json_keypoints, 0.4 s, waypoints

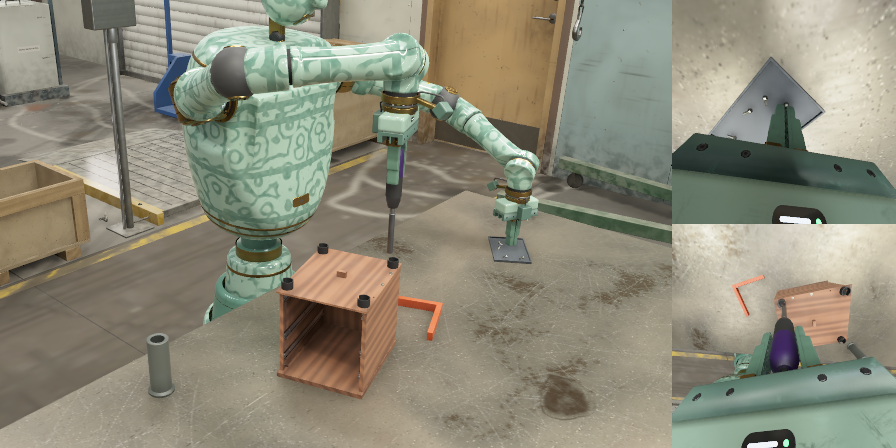R 557 -188 376, 1 0 -100, 34 -94 0, 31. L 520 445 15, 0 -1 -100, 42 91 -1, 2. Base. Camera 1248 -1213 809, -58 71 -40, 77 64 3
{"right": {"points": [556.1, -188.3, 495.9, 548.3, -164.6, 375.8, 565.5, -212.4, 376.0]}, "left": {"points": [520.0, 445.4, 135.1, 524.6, 454.5, 15.0, 515.4, 434.7, 15.1]}, "base": [0.0, 0.0, 0.000]}

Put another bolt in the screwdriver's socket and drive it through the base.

{"right": {"points": [497.2, -126.2, 524.1, 490.7, -107.1, 404.1, 504.6, -145.5, 404.1]}, "left": {"points": [519.6, 445.7, 134.7, 524.0, 454.1, 14.7, 515.4, 435.6, 14.8]}, "base": [0.0, 0.1, 0.000]}
